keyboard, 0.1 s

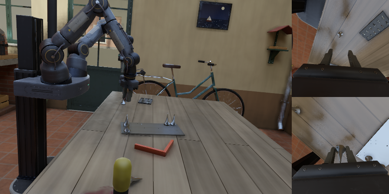R -80 296 1179, -6 97 22, 69 20 -69, 32. L -120 188 1509, 6 96 -29, 91 7 41, 48. Base. Camera 415, 2 23 97, 100 -9 0

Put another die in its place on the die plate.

R> d2 f12 s20 k3 q4 l1 x32 L> a1 r3 w13 i4 q1 j1
